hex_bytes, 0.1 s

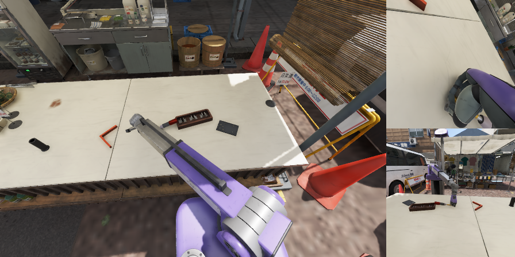R -317 896 608, 26 95 -18, -28 26 92, 0, tips 18 43 103, 20 54 102, 7 33 75, -8 30 67, -17 31 60. Base. Head -5 54. Camera 1653, 0 81 59, 100 0 0

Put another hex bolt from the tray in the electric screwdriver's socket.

7F98037EF87F80D7F3FF9800800800800800800800800800800800800800800800800800800800800
